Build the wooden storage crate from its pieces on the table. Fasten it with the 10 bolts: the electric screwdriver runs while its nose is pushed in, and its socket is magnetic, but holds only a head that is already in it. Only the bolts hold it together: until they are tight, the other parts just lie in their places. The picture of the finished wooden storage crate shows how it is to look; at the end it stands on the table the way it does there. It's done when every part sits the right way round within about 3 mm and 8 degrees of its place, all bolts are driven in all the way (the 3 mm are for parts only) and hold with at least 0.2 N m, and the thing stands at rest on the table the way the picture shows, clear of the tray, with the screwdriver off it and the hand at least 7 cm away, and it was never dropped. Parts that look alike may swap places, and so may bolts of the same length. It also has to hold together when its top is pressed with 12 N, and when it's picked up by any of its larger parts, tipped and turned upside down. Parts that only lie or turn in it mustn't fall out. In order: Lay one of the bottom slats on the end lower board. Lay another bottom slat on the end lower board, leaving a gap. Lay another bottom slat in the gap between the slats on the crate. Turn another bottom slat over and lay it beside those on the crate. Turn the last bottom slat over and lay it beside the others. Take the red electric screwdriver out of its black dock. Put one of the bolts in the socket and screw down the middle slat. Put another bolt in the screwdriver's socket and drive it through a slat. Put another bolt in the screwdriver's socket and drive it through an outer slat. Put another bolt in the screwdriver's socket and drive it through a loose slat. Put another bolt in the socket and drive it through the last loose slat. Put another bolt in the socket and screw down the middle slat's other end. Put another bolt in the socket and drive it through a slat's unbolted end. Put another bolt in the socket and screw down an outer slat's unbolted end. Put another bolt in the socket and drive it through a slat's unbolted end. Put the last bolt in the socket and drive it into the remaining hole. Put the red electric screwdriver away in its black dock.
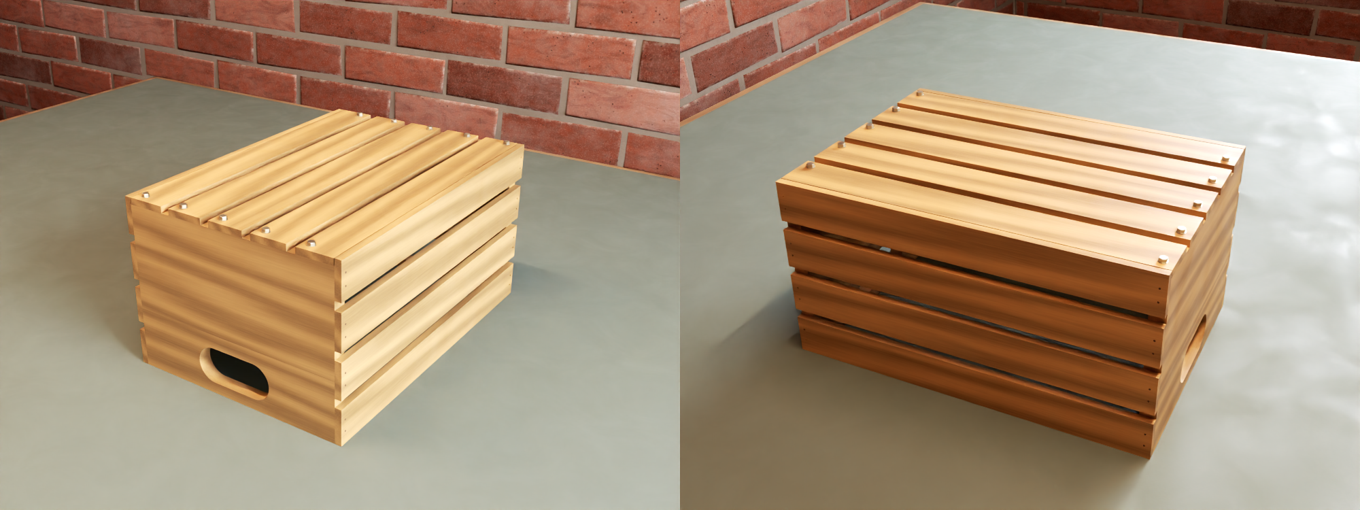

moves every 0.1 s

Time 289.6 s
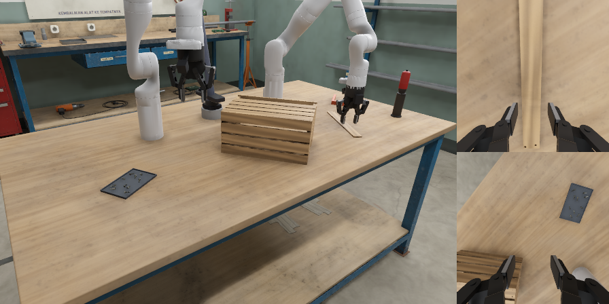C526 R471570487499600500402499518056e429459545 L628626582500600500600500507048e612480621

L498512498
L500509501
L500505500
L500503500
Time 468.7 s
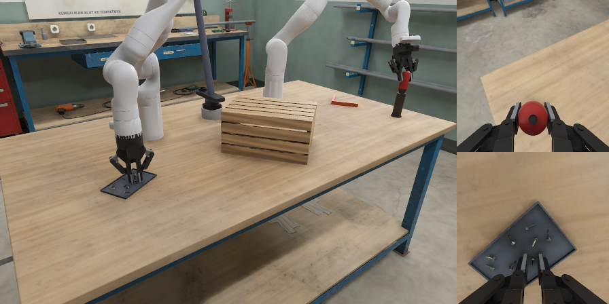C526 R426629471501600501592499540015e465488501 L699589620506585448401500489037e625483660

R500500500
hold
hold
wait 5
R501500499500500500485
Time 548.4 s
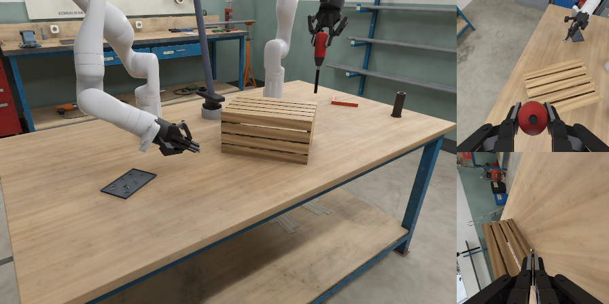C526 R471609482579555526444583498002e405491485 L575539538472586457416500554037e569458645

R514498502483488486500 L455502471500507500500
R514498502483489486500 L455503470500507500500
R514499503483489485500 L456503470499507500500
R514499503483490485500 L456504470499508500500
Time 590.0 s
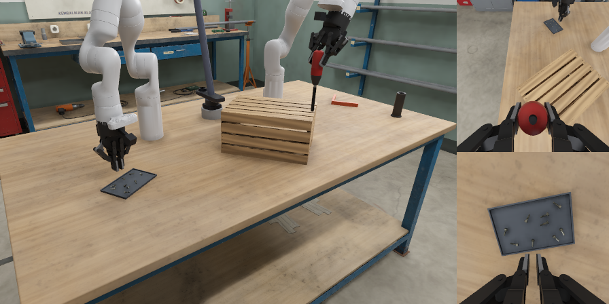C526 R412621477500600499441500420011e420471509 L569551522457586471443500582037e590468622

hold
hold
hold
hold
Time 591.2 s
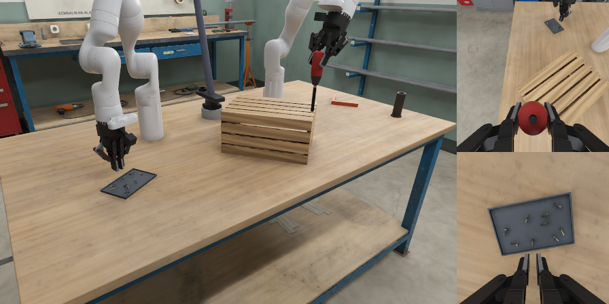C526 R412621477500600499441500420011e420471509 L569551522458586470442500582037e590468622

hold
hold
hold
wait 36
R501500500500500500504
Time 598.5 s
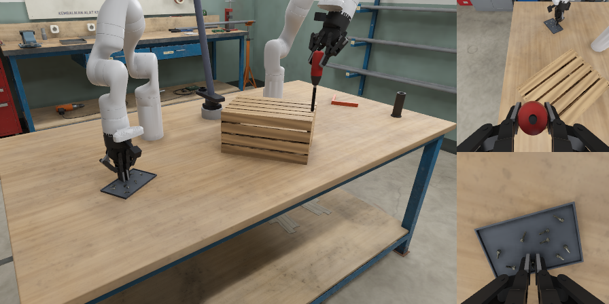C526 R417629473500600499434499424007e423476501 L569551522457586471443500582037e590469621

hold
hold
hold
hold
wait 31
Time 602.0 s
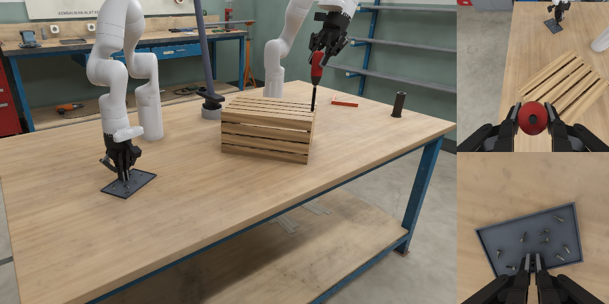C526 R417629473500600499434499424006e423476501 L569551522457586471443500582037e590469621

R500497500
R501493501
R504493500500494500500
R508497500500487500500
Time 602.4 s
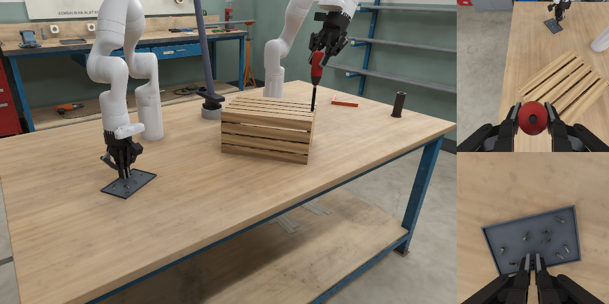C526 R417627473500600499437499422006e424475503 L569551522457586471443500582037e590469621

R510500499500483500500
R511501499500483500500
R508503499500488500500
R503505500
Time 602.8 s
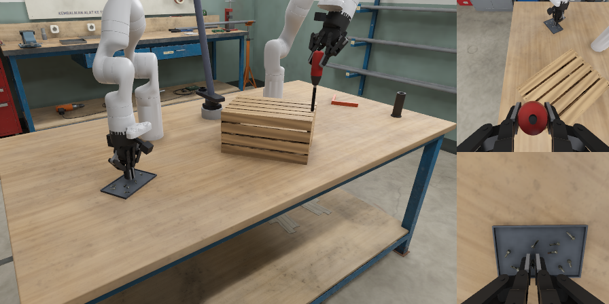C526 R421627473500600499456499410006e424475503 L569551522457586471443500582037e590469621

R500505500
R500504500500500500515
R500502500500500500507
R500501500
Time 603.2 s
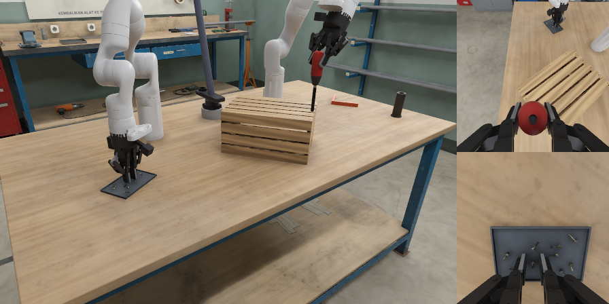C526 R421629473500600499457499410019e424476501 L569551522457586471443500582037e590469621

hold
hold
hold
hold
R500497500
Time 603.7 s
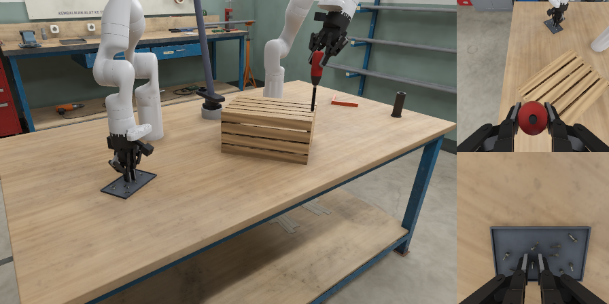C526 R421629473500600499456499410013e424476501 L569551522457586471443500582037e590469621

R500493501500500500497
R495488502
R489485506
R485484507
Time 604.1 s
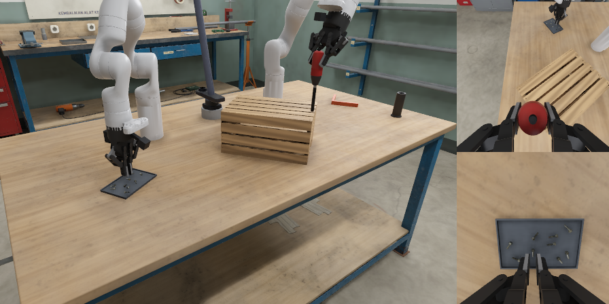C526 R418623474501600499456499410010e422473506 L569551522457586471443500582037e590469621

R486485507501500500500
R491490504
R496496501
R500500500500500500504
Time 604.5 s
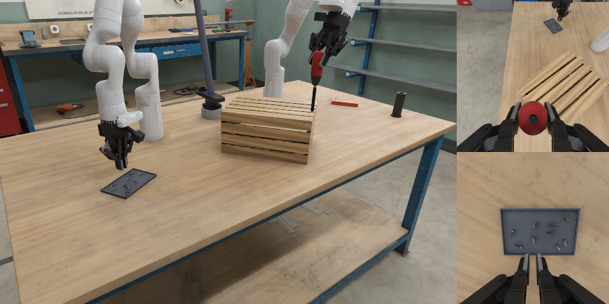C526 R415620476501600499456500410010e420470510 L569551522457586471443500582037e590469621

hold
hold
R500500500500500500497
hold
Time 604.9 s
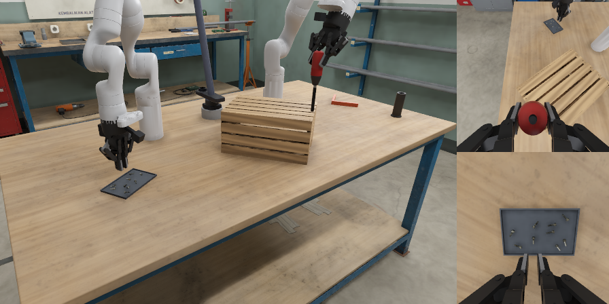C526 R415620476501600499456499410011e420470510 L569551522457586471443500582037e590469621

hold
hold
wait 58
R500502500
R501504499
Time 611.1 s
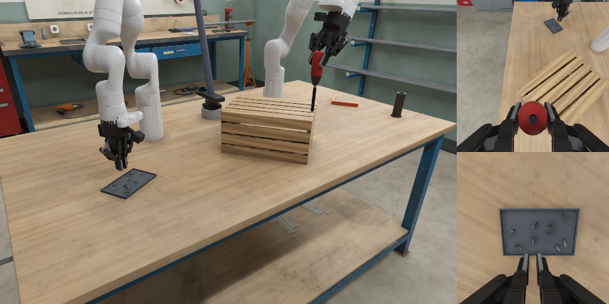C526 R415620476501600499456499410011e420470510 L569551522457586471443500582037e590469621

R501505499
R501505499
R501506499
R501506500
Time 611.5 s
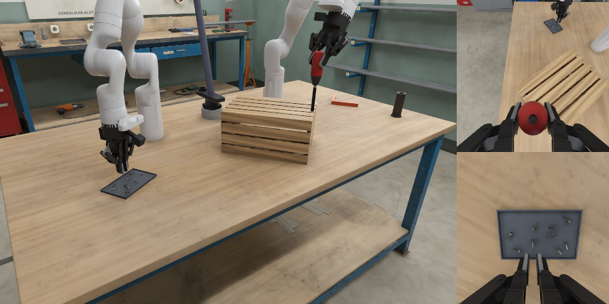C526 R416623475501600499456500410011e420472508 L569551522457586471443500582037e590469621

R502505499
R502505499
R502506499
R501506500
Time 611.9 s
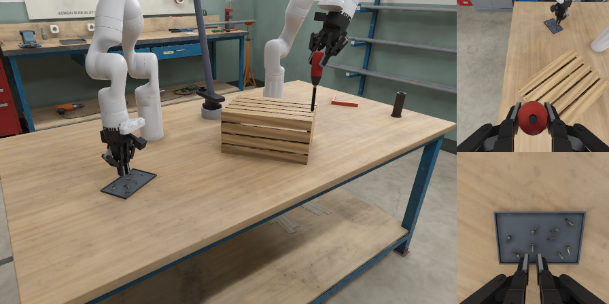C526 R416625475501600499456499410011e420473505 L569551522457586471443500582037e590469621

R501506500
R501505499
R500504499
R500504500
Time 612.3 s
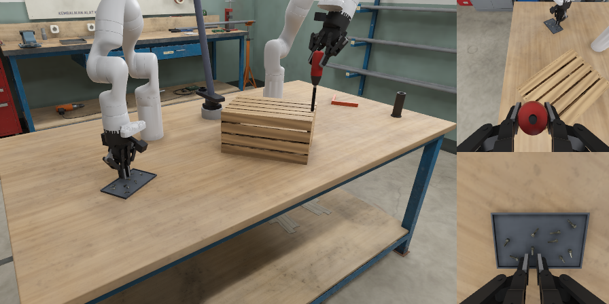C526 R417627475501600499456499410011e420474503 L569551522457586471443500582037e590469621

R500505500
R500506501
R500505500
R500504500
R500500500
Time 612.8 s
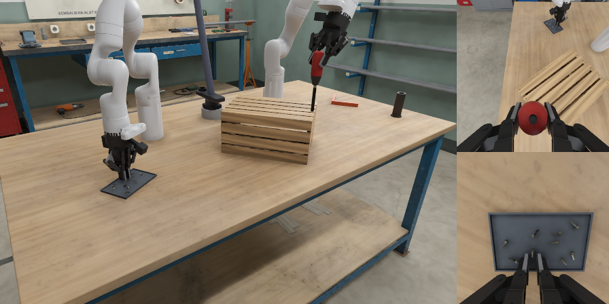C526 R417629475501600499456499410011e420475502 L569551522457586471443500582037e590469621

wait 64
R500500500500500500489
hold
hold
hold
hold
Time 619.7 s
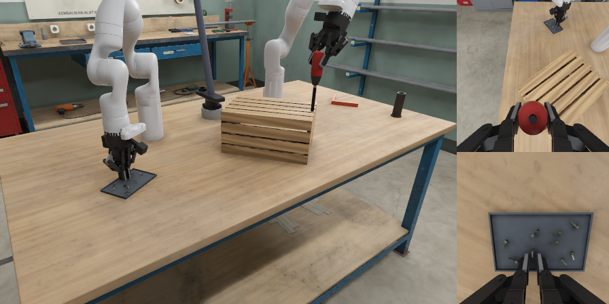C526 R417629475501600499456499410011e420475502 L569551522457586471443500582037e590469621

hold
hold
hold
hold
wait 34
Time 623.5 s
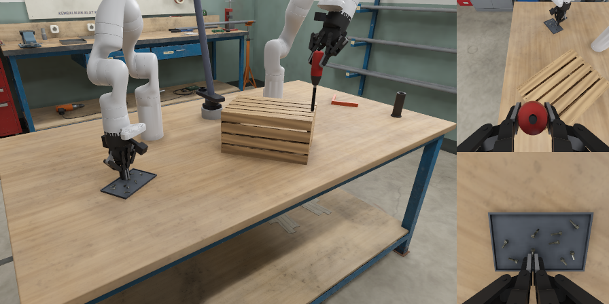C526 R417629475501600499456499410002e420475502 L569551522457586471443500582037e590469622

hold
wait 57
R500498500 L501504501
R500490500 L501492501
R503480499501499499500 L500478501
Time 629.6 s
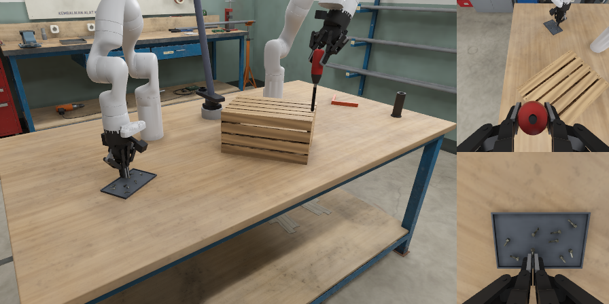C526 R417626475501600499456499410002e420474503 L569549522457585471443499582037e590468622

R512475501503495493500 L499471500
R523475503506490486500 L495470497
R531480504508487481500 L482480491
R536485503508485478500 L468487484
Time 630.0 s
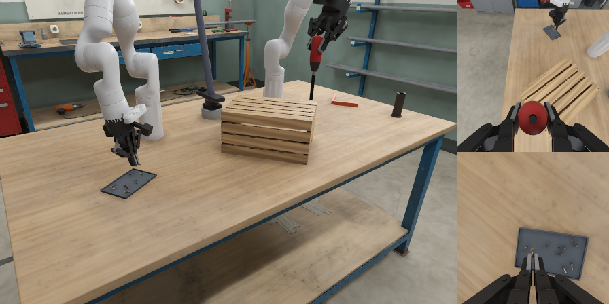C526 R427616476520598508472514405002e412471510 L564539519457585471443499582037e588468621

R540489505508485476500 L456495479
R544489504507486475500 L453502477
R546491505506486474500 L452506477
R547493506506486474500 L452506478
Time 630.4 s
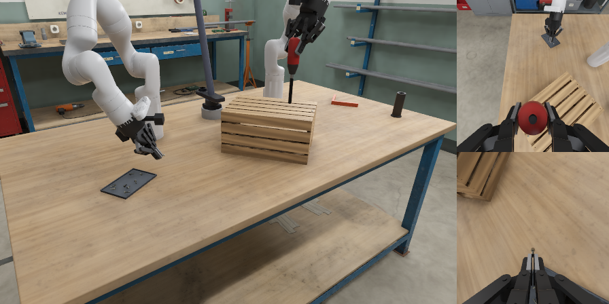C526 R445612478548584524501527404002e398478502 L544540510457586471443499582037e581469613

R547493507505487474500e472535467 L453507478e487507477
R547493507505487473500 L453510478
R547494508504488473500 L456511480
R548495509504489473500 L460513483500499500500
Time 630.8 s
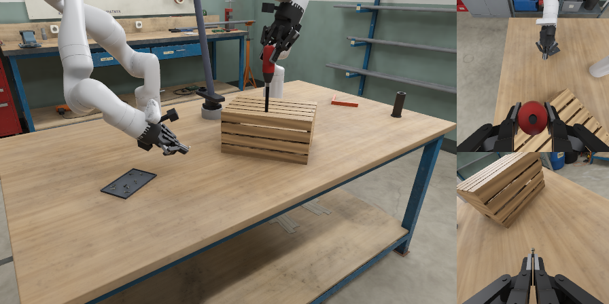C526 R465609481569560540529527408002e387494488 L525545502457586471443499582037e575473603

R548495509504491473500 L465513484
R546496508504492473500 L467512485
R545496508503493472500 L470511486
R543497509503494472500 L475510487
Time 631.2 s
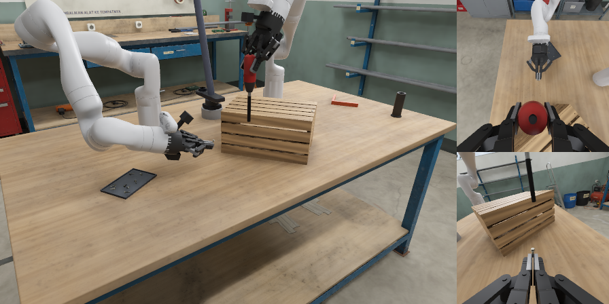C526 R482607483580532550547517413002e380519474 L512550496457586471443499582037e568477595

R540498510503495474500 L481510490
R537498511503496476500 L486509493
R531499511502498483500e511551485 L493507496
R525501511501499490500 L498505498
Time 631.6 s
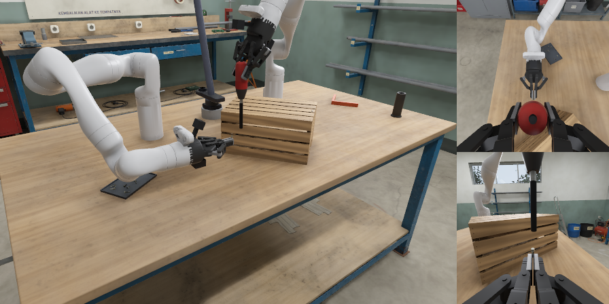C526 R498606488583501556556501417002e382547464 L506555492458586471442499582037e564479591

R517500509500500495500 L500503500
R512500507
R508500505
R506500505
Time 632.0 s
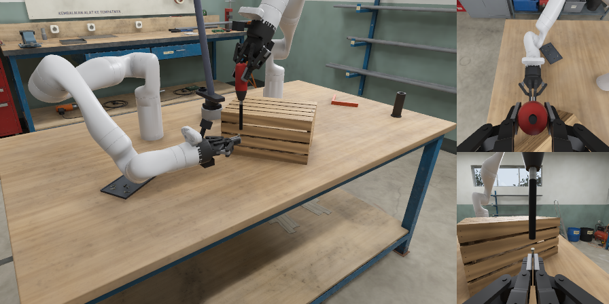C526 R503606491583499556556500417002e385551463 L506555493457586471442499582037e564479591

hold
hold
hold
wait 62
R500500500500500500507 L500500500
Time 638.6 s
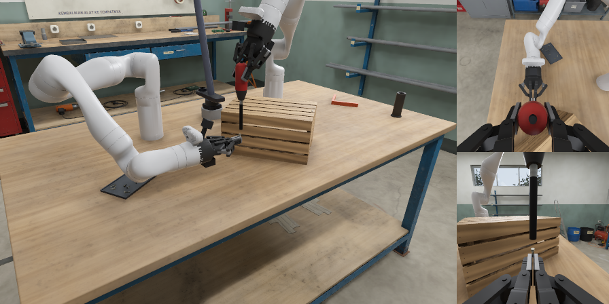C526 R504606491583499556556500417002e385551463 L506555493457586471442499582037e564479591

L498503500
L497507499
L497507499e501503496
L499504499500500499500
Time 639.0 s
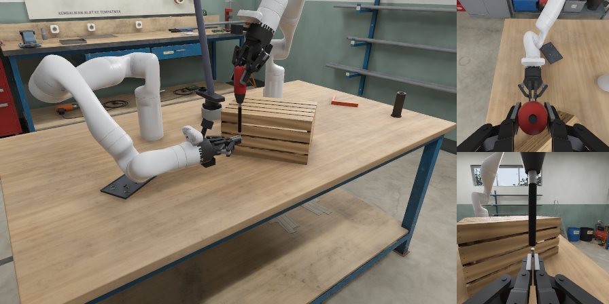C526 R504606491583499556556500417003e385551463 L505558492457586471442499582037e564480590

L500502500
L499503500
L500505500
L500506501
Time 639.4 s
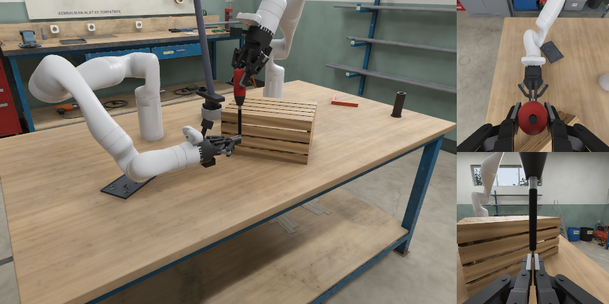C526 R504607491583499556556500417003e385551463 L505560492458586471442500582037e564481589

R500499500 L500505501
L500505500
hold
hold
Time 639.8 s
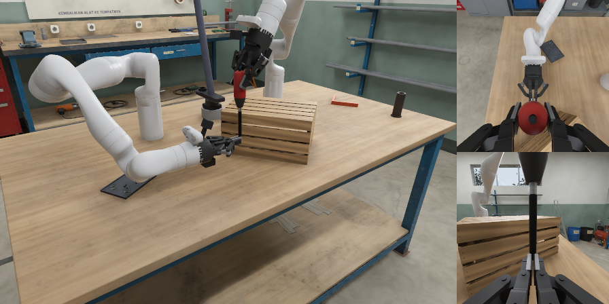C526 R504607491583499556556500417003e385551463 L505561492458586471442500582037e564481589

hold
hold
R500499500500500500490
L500501501
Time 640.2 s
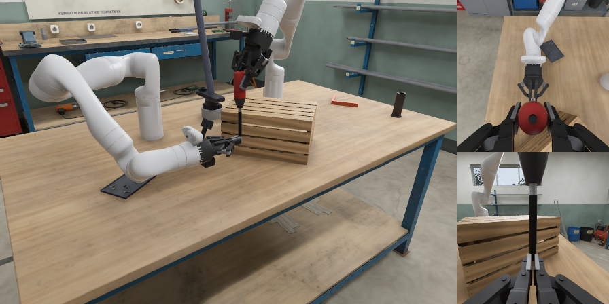C526 R504607491583499556556500417003e385551463 L505561492458586471442500582037e564481589

hold
hold
L500501500
hold
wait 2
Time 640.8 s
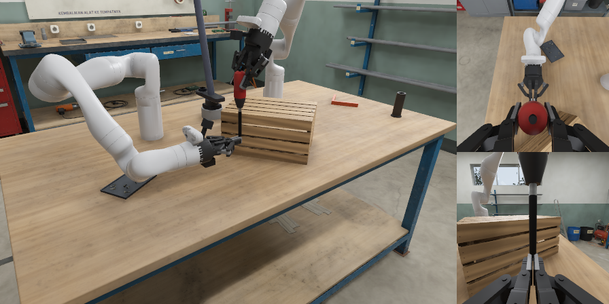C526 R504607491583500556556500417002e385551463 L505561492458586471442500582037e564480589

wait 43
R500499500501500499514
R500499500501500499513
hold
hold
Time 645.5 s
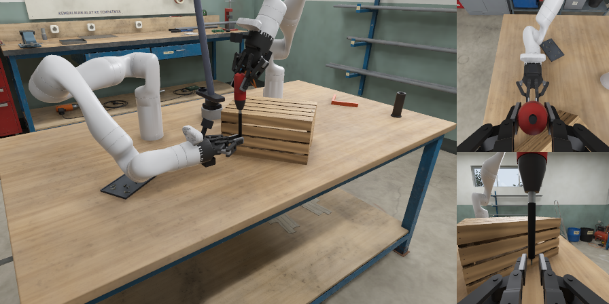C526 R504606491583499556556500417019e385551463 L505563492458586471442499582037e564481589

hold
hold
hold
hold
hold
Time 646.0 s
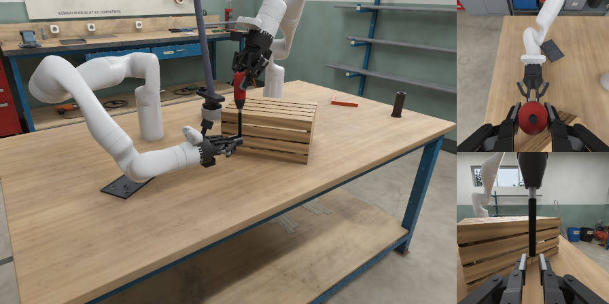C526 R504606491583499556556500417019e385552463 L505562492458586471442500582037e564481589

hold
hold
hold
hold
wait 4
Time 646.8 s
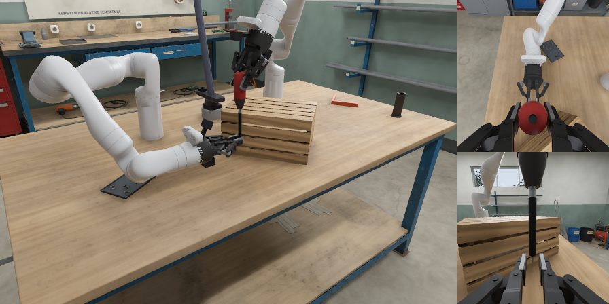C526 R504606491583499556556500417019e385552463 L505562492458586471442500582037e564481589

hold
hold
hold
hold
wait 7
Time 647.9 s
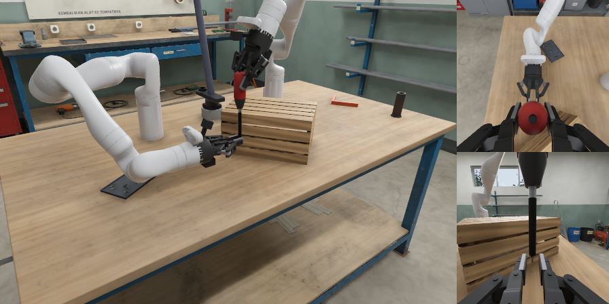C526 R504606491583499556556500417019e385552463 L505562492458586471442500582037e564481589

hold
hold
hold
hold
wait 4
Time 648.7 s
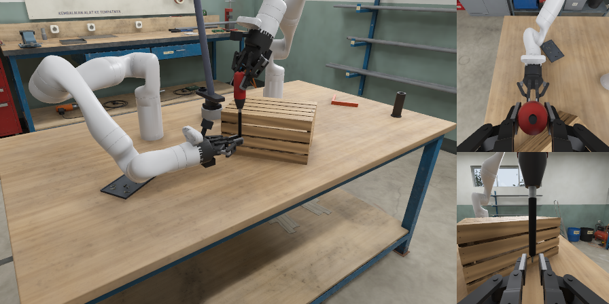C526 R504606491583499556556500417019e385552463 L505562492458586471442500582037e564481589

hold
hold
hold
hold
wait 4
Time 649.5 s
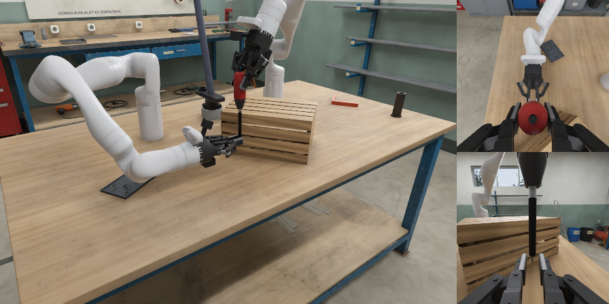C526 R504606491583499556556500417019e385552463 L505562492458586471442500582037e564481589

hold
hold
hold
hold
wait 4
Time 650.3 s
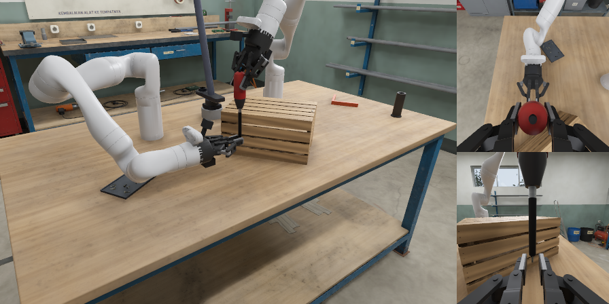C526 R504606491583499556556500417019e385552463 L505562492458586471442500582037e564481589

hold
hold
hold
hold
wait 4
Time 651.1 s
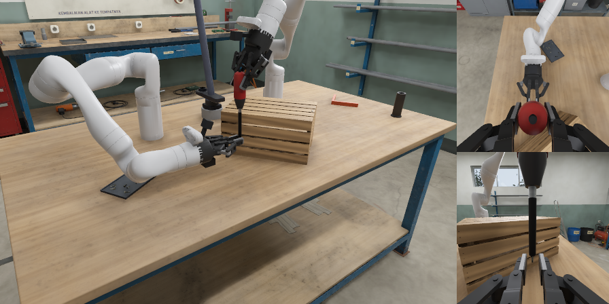C526 R504606491583499556556500417019e385552463 L505562492458586471442500582037e564481589

hold
hold
hold
hold
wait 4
